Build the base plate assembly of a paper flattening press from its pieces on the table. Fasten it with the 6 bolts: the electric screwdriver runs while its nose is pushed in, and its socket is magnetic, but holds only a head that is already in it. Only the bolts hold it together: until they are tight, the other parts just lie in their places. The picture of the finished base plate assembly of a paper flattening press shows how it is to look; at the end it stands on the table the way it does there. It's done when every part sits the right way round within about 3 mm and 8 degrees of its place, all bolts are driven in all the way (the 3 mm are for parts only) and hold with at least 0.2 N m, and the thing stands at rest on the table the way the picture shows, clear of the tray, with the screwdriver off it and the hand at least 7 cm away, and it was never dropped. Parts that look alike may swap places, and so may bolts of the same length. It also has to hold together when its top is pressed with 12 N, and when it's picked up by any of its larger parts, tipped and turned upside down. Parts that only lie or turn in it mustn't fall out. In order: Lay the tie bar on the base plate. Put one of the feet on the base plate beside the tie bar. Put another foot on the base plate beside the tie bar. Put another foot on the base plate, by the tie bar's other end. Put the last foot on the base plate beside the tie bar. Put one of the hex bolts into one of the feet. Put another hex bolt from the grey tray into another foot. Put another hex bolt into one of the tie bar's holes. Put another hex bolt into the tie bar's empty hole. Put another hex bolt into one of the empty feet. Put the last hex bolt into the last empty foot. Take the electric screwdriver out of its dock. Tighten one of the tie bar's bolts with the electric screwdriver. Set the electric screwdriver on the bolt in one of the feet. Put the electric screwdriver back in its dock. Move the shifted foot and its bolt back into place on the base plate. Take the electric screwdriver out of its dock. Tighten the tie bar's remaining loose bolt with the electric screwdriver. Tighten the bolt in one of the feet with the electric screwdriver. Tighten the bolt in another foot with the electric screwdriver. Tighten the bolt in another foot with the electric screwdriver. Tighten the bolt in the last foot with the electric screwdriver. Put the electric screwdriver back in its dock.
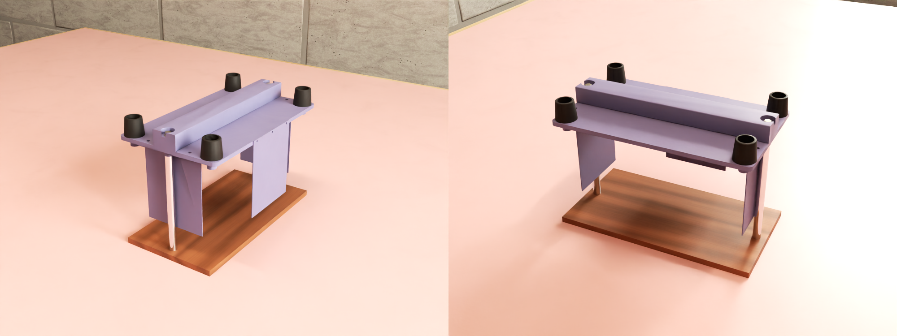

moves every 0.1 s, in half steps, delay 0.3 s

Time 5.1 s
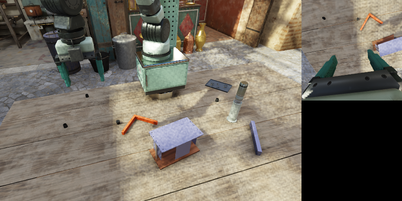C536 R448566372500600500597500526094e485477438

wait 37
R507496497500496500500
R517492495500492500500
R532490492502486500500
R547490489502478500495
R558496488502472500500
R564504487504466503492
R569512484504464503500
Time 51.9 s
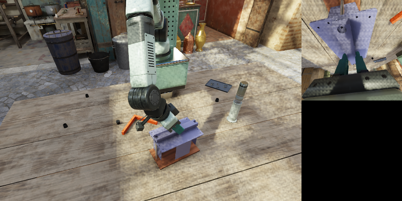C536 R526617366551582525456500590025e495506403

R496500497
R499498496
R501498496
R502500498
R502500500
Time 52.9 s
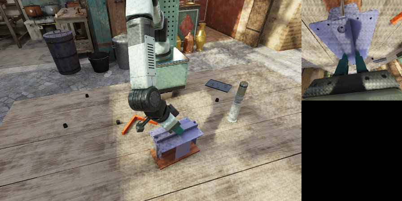C536 R526618366551582525456500590025e495507402

hold
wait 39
R500500500
hold
hold
R502500500
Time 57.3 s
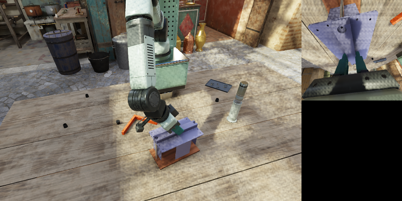C536 R526619366551582525456500590025e495507402

hold
R500500502
hold
R498502500
hold
R498502498
R500500498
R502500498
hold
R504500501
R502500500
hold
R500500500
hold
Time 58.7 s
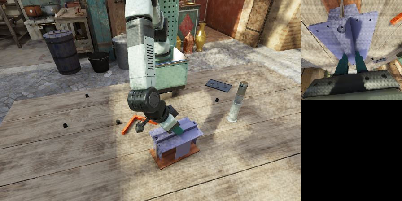C536 R526619366551582525456500590025e495507402

hold
hold
hold
hold
Re431514508
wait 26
R502504500500500500517
R502502500
hold
hold
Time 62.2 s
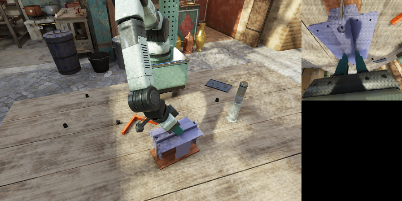C536 R526619366551582525456500590025e486509403

hold
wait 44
R500496500
R498488500500500498500
R495478503500502500500
R487466505497506504500
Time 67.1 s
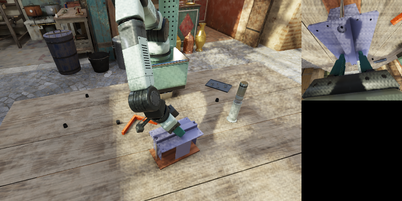C536 R526619366551582525456500590042e486508403

R474460509496510507500
R460462516495516513500
R449472520494522517505
R441486520494526521500
R437498519493526523500
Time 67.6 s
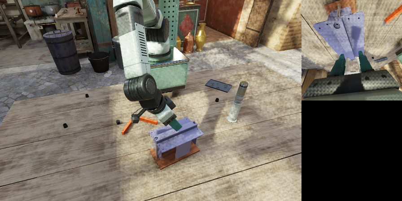C536 R522611368549585520462500592042e485502408

R435504517495528525500
R437506516497528526500
R441508518499526526500
R442512523499528526500
R444514525501528527500
